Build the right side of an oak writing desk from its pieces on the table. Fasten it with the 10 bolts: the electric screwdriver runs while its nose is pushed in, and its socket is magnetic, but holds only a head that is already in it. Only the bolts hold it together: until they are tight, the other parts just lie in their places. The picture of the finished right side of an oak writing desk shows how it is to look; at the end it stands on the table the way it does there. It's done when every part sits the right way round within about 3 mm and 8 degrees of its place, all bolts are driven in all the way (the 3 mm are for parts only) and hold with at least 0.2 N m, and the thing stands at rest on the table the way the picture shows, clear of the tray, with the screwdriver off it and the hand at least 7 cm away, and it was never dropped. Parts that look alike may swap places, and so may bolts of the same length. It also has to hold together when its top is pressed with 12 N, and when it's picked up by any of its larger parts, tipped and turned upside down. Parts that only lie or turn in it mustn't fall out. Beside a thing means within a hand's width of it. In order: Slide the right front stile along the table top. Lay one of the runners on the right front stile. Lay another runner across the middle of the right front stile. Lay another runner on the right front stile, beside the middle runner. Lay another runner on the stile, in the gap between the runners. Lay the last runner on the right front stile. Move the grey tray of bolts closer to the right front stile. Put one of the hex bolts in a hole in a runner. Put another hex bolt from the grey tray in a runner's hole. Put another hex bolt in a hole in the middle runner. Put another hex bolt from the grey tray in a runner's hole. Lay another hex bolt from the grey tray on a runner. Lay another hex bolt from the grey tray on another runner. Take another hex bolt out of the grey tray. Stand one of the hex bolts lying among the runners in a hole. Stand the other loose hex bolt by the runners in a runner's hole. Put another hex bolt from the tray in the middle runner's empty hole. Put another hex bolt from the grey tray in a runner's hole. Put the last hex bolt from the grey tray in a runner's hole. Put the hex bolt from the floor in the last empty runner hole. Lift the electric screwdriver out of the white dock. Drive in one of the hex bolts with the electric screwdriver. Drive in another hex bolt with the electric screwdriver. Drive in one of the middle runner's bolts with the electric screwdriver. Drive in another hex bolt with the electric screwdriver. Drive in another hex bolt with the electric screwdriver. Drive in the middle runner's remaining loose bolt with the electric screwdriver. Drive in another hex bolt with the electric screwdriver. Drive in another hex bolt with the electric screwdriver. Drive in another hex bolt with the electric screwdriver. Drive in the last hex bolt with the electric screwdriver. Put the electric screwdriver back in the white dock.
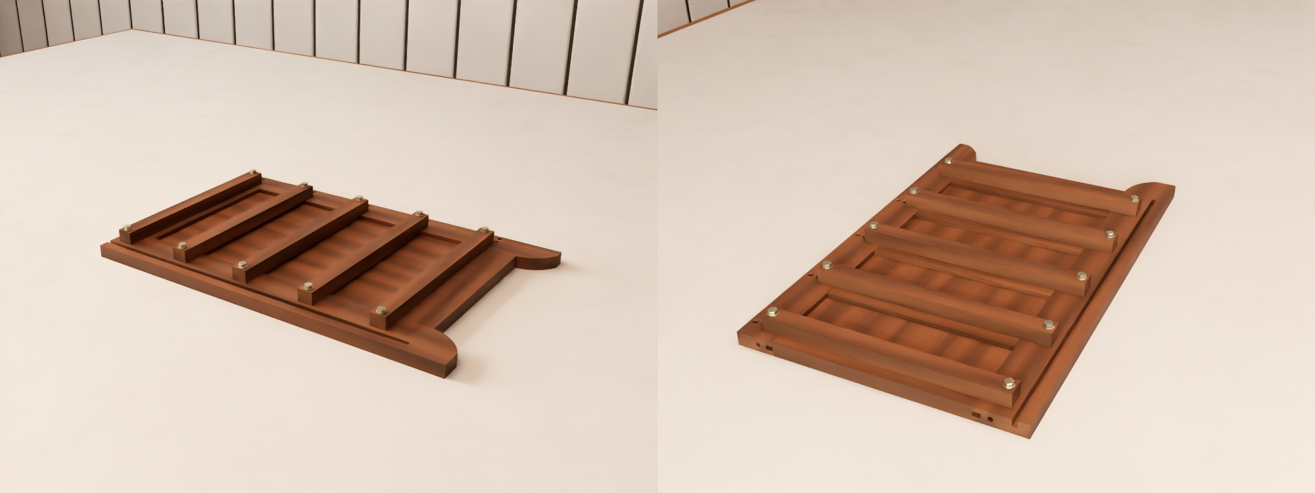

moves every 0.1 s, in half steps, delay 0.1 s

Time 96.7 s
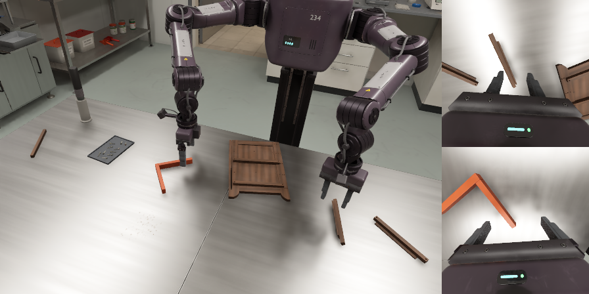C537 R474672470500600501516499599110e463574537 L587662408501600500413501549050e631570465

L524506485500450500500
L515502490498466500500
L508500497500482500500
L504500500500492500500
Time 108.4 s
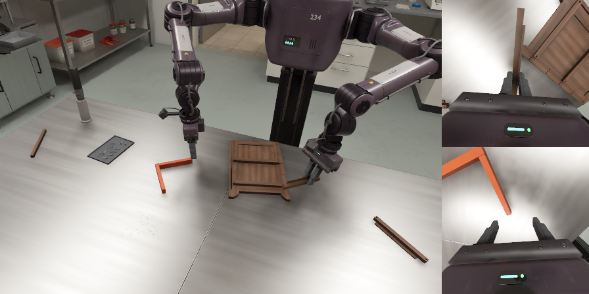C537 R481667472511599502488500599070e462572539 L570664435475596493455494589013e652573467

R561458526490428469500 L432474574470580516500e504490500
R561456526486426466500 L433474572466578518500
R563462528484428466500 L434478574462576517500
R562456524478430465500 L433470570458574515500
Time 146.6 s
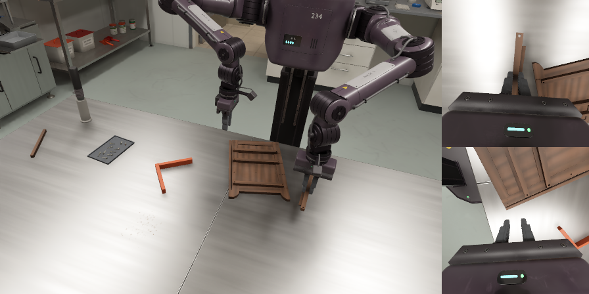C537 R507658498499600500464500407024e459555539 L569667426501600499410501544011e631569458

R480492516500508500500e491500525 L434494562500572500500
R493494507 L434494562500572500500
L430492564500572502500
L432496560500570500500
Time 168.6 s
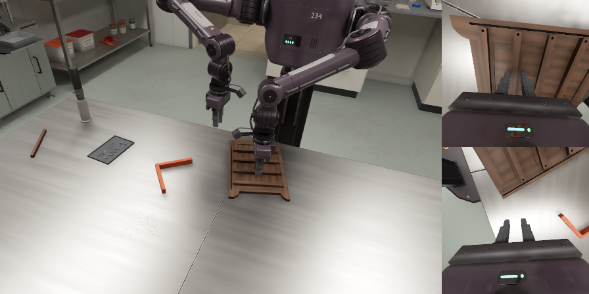C537 R498656498500600500459500409024e455556548 L536674454499600498502502600024e601567465

R428500451 L502476502
R420500448 L502480500
R418498449 L502486502
R420498450 L502492502
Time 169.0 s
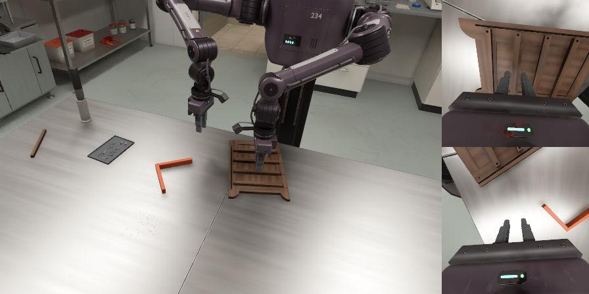C537 R483656488500600501459501409024e455556549 L536669454499600498502502600024e602564465

R420498450e512494465
R418498449
R418498449500500502500
R419498452
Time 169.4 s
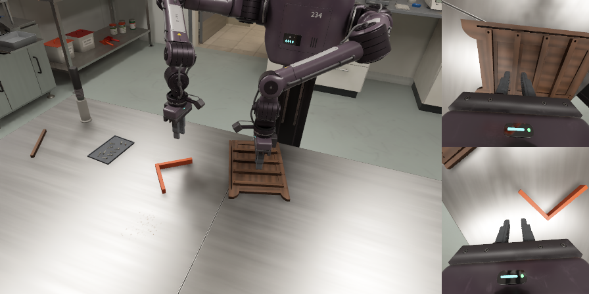C537 R464656476500600501459501409024e457555543 L536668454499600498502502600024e602563465

R423496452
R434496460
R446494467
R463496477
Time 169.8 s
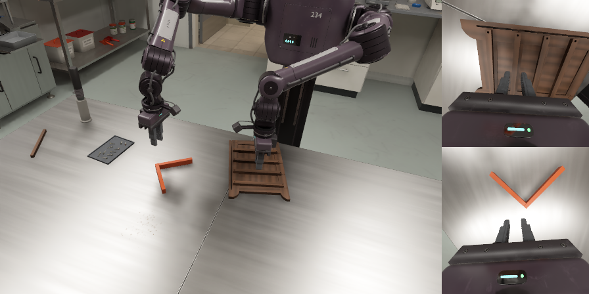C537 R447656466500600501459501409024e462557533 L536668454500600499502502600024e602563465

R480498485
R493498495
hold
hold
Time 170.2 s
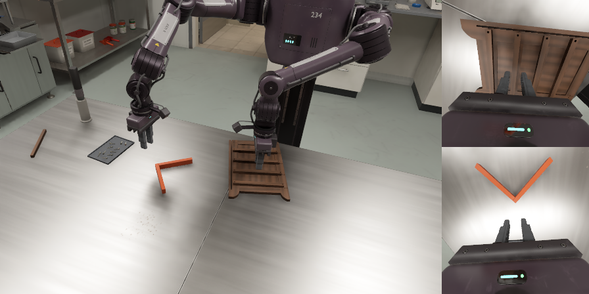C537 R441656462500600501459501409024e465559528 L536668454500600498502502600024e602563465

hold
hold
B500499500
B500495500
B500490500
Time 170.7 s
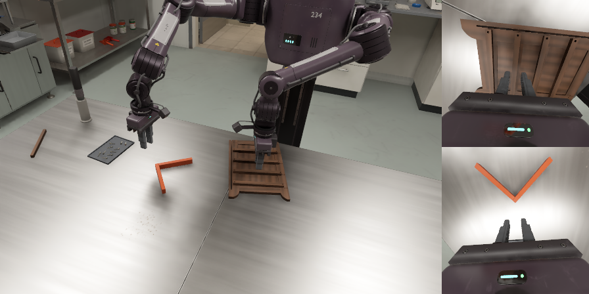C537 R441656462500600501459501409024e465559528 L536668454499600499502502600024e602563465

B500484500
B500478500
B500473500
B500468500
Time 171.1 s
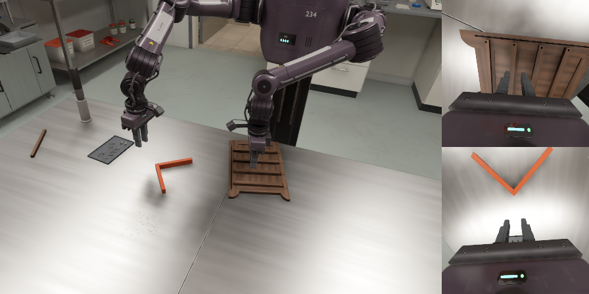C537 R435656464499600501459501409024e458559530 L530668456499600499502501600024e595563467

B500464500
B500459500
B500455500
B500451500
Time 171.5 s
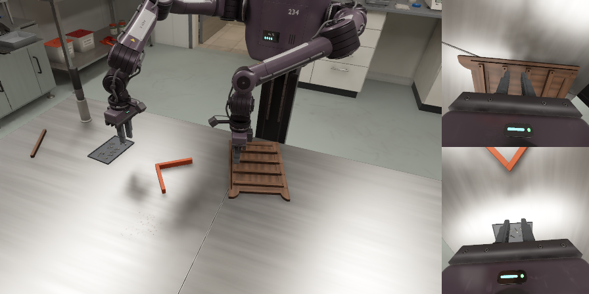C537 R420656469500600501459501409024e444559535 L515668462499600499502501600024e580563472

B500448500
B500446500
B500444500
B500441500
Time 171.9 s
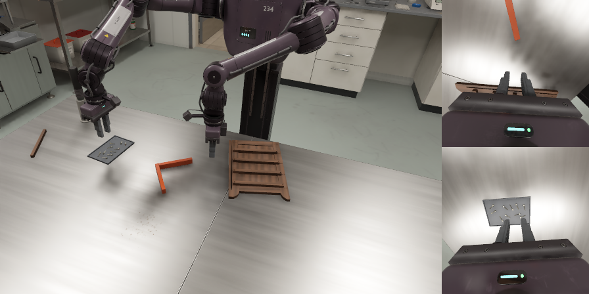C537 R398656476500600501459501409024e422559543 L493668469500600498502502600024e559563480

B500439500
R502498502 B500438500
B500439500
B500439500
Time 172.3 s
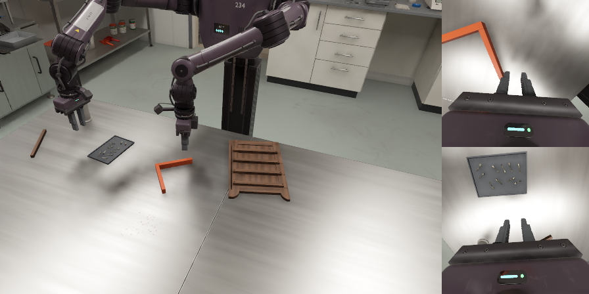C537 R373656485500600501459501409024e397559551 L468668478500600498502502600024e534563489

B500440500
B500441500
B500443500
B500445500
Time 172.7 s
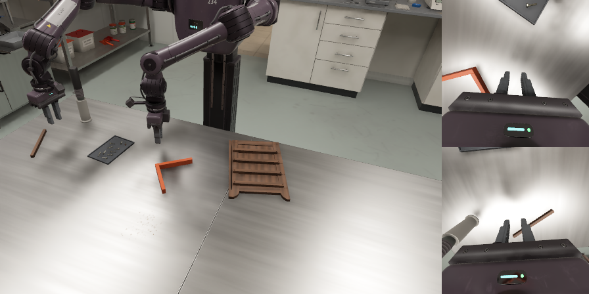C537 R348656494500600501459501409024e372559560 L443668487500600498502502600024e509563497

B500448500
B500451500
B500455500
B500459500
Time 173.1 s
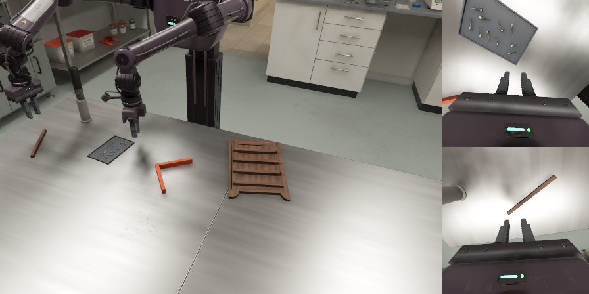C537 R323656502500600501459501409024e345559569 L418668495500600498502502600024e482563506

B500463500
B500468500
B500473500
B500479500
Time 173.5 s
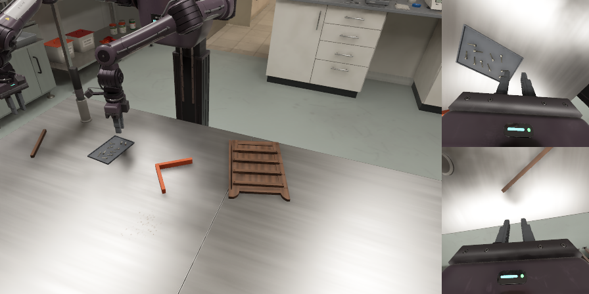C537 R310656507500600501459501409024e334559573 L405668500500600498502502600024e471563510

B500484501
B500489500
hold
hold
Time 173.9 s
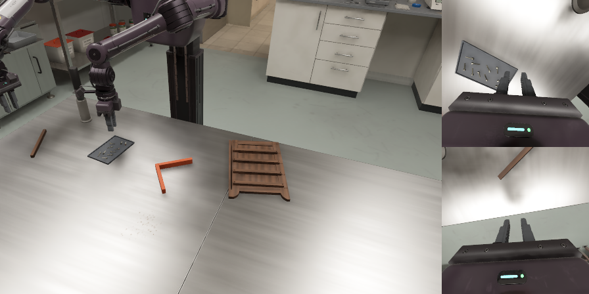C537 R303656509500600501459501409024e327559576 L398668502500600498502502600024e464563513

hold
hold
hold
hold
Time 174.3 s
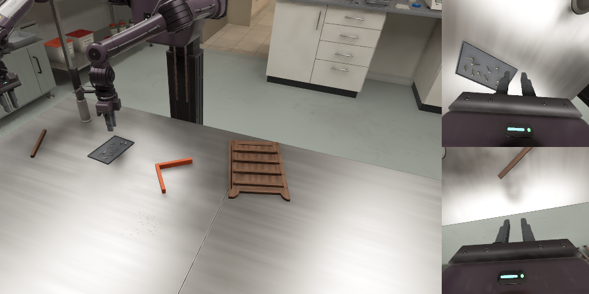C537 R303656509500600501459501409024e327559576 L398668502499600499502501600024e464563513

hold
hold
hold
hold
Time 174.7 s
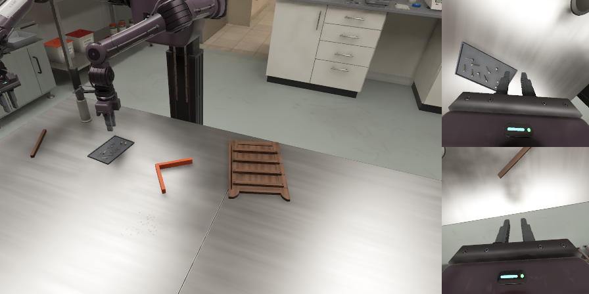C537 R302656510500600501459501409024e327559576 L398668502500600498502502600024e464563513

hold
hold
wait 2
R504498502500502500526
R508500497500506500500
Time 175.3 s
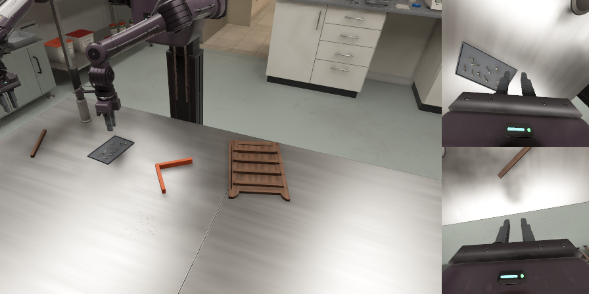C537 R302656510500600501459501409024e327559576 L398668502500600498502502600024e464563513

R517500490500514500500
R531504482500526500500
R542508471500540500500
R554512458500552502500
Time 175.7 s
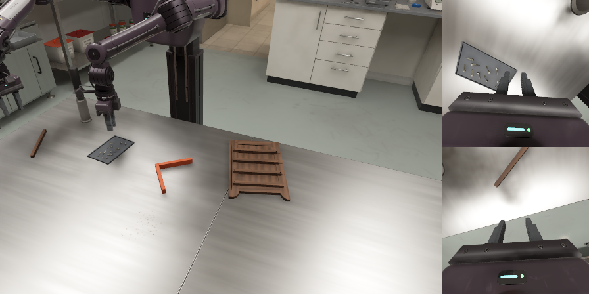C537 R307657506500600501445501416050e328560574 L398668502500600498502502600024e464563513

R563514449500562502500
R569514450500566500500
R568514454500566500500
R560512459500556500500
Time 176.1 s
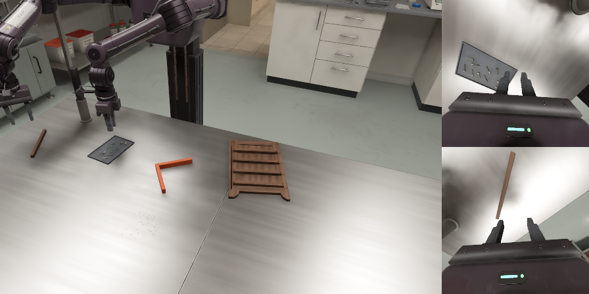C537 R322661493500600501410500456050e338567562 L398668502500600499502501600024e464563513

R549510466500546500500
R533504478500532500500
R522502489498518502500
R512500498498508502500
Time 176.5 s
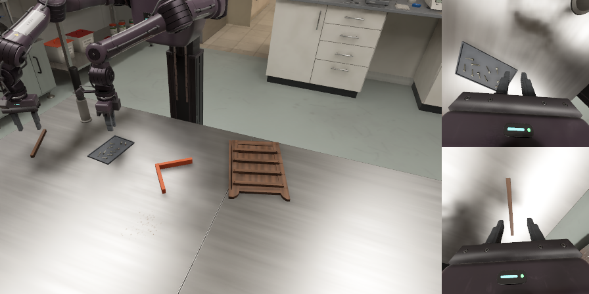C537 R329663487499600501402500481050e345571557 L398668502499600499502501600024e464563513

hold
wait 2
R503496504500500500500
hold
hold
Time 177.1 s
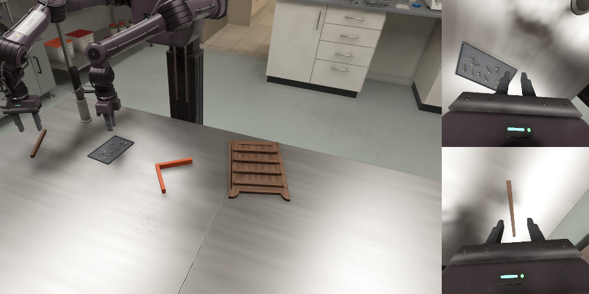C537 R329663487499600501402500482050e345571557 L398668502500600498502502600024e464563513

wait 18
R503498506500500500488
R503504508
R502510512
R505526523
R508538531
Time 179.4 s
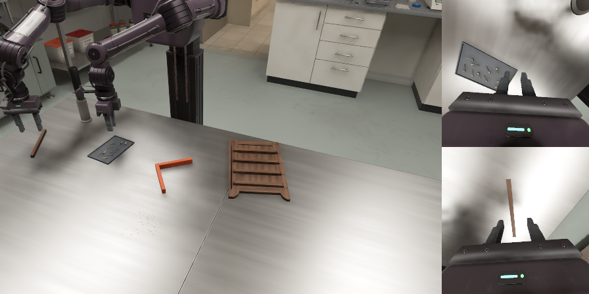C537 R329664488499600501402500482046e344572557 L398668502499600499502502600024e464563513

R508542533500502500500
R507538527
R506534519
R505526509
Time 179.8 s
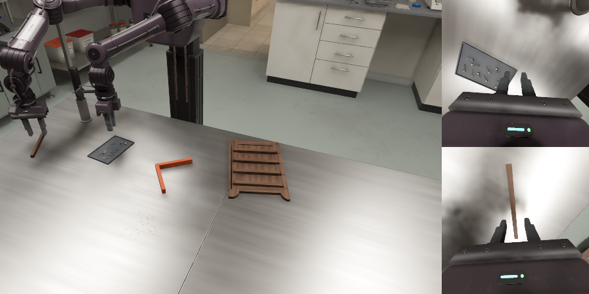C537 R330673494499600501402500482038e339575562 L398668502500600498502502600024e464563513

R503516504
R504510502
R504504502
hold
